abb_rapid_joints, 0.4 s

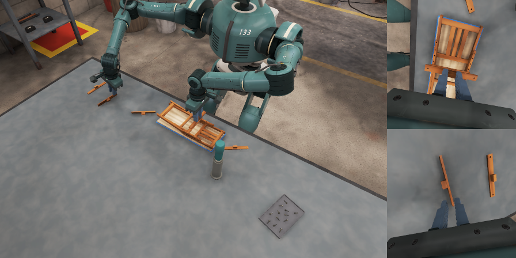R joints 101 69 -122 95 -101 76 35, 431 -469 804, -3 -25 -97, -12 -96 25, 16. L joints 104 15 -111 106 -82 70 -3, 381 12 859, -1 0 -100, 100 0 -1, 17. Torso joints 328. Base. Camera 1041 441 1704, -54 -36 -76, -56 83 0
T_ROB_R: MoveAbsJ [100.8,69.5,-121.7,95.1,-100.5,76.1,35.2], vmax, fine, tool0;
T_ROB_R: g_MoveTo 15.9;
T_ROB_L: MoveAbsJ [103.6,15.3,-111.0,106.3,-81.5,69.8,-3.4], vmax, fine, tool0;
T_ROB_L: g_MoveTo 16.9;
Set_torso [327.6];
Set_base [0.0,0.0,0.0];

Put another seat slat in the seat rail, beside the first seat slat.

T_ROB_L: MoveAbsJ [101.3,14.8,-112.6,105.8,-84.2,67.9,-2.9], vmax, fine, tool0;
T_ROB_L: g_MoveTo 12.2;
Set_base [0.0,0.1,0.0];
